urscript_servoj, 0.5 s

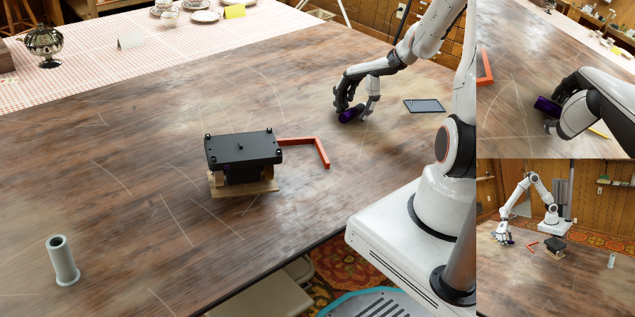R joints 41 25 115 48 49 -110, 537 -213 26, -4 21 -98, 98 20 1, 57, tips 21 28 176, 30 105 178, 6 108 178, -17 109 173, -39 111 155. Torso joints 428. Camera -271 785 766, 66 -46 -60, -58 -82 0
servoj([0.7205, 0.4307, 2.0111, 0.8390, 0.8522, -1.9131])
rq_move(149)
set_thumb([0.021, 0.028, 0.176])
set_index([0.030, 0.105, 0.178])
set_middle([0.006, 0.108, 0.178])
set_ring([-0.017, 0.109, 0.173])
set_little([-0.039, 0.111, 0.155])
set_torso([0.428])

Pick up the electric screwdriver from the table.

rq_move(181)
set_thumb([0.021, 0.036, 0.177])
set_index([0.030, 0.095, 0.178])
set_middle([0.006, 0.097, 0.178])
set_ring([-0.017, 0.099, 0.173])
set_little([-0.039, 0.102, 0.155])
